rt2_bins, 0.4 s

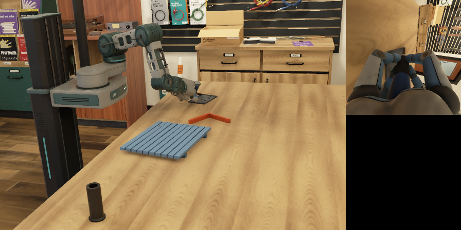R 451 314 819, 7 92 -39, 74 21 64, 24, tips 0 -22 156, 21 0 155, 0 21 155, -22 0 155. Base. Camera 994 -1667 1400, -30 90 -32, 95 30 -5

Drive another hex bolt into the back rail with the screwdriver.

0 128 128 128 117 63 158 239 128 128 128 128 128 128 128 128 128 128 128 128 128 128 128
